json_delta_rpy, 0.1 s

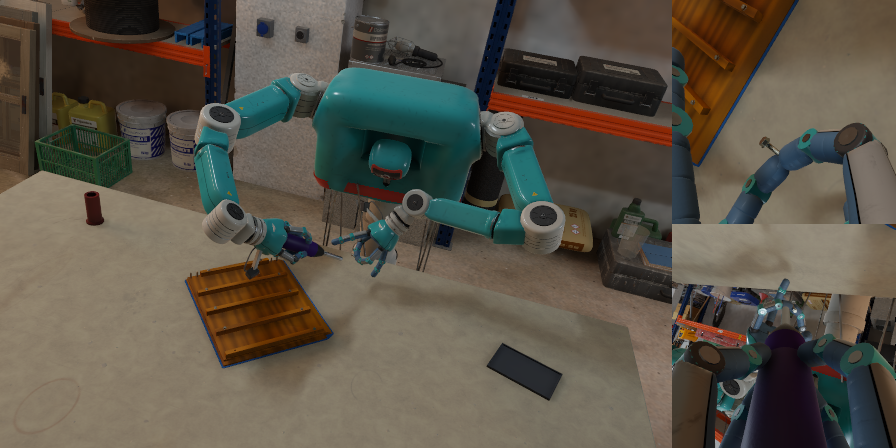R 462 -148 190, -60 62 -51, -80 -48 37, 29, tips 0 -20 122, 21 0 123, 0 22 122, -21 0 122. L 322 -31 87, 27 -60 -76, -91 -41 0, 0, tips 0 6 110, 82 0 119, 0 -5 111, -75 0 122. Base. Camera 1486 69 915, -84 -12 -53, -21 97 12

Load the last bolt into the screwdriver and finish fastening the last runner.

{"right": {"position": {"x": -8.2, "y": 1.2, "z": -1.9}, "grip": 0.11}}
